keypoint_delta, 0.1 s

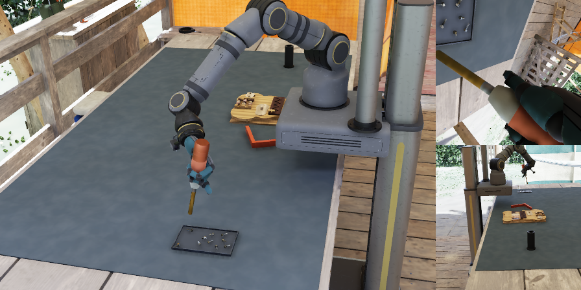R -91 637 1044, -43 37 -82, 89 31 -33, 0, tips 57 79 66, 17 27 69, 4 20 58. Base. Camera 831, -2 46 89, 100 4 0

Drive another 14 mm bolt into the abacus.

R519488506523504488523508494t497500502i500499492m501504493 B500500500
